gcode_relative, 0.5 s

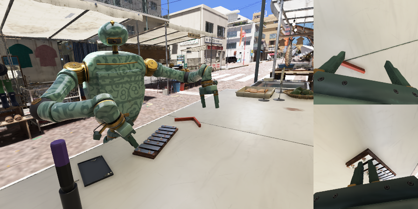R 550 -126 55, -6 49 -87, -100 -7 3, 13. L 504 412 103, 21 0 -98, 96 -18 20, 105. Base. Camera 1112 -370 374, -81 53 -25, 56 83 -5

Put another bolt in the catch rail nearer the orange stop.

T1 G91 G1 X-21.3 Y-46.0 Z13.4 A-25.6 B5.8 C-6.7 S13.1
